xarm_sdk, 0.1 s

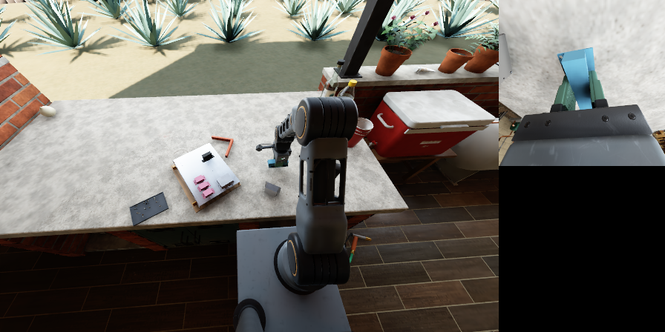R 507 -16 55, 0 0 -100, 100 4 0, 24. Base. Head -4 54. Camera 13 161 716, 59 -4 -81, -7 -100 0
arm.set_servo_cartesian([507.0, -16.0, 55.2, -180.0, -0.2, 92.2])
arm.set_gripper_position(221)
base.move(0.0, 0.0, 0.0)
head.move(-3.9, 54.0)

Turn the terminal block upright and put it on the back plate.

arm.set_servo_cartesian([507.2, 1.1, 92.1, -180.0, -0.2, 88.2])
arm.set_gripper_position(3)
head.move(-4.1, 54.0)
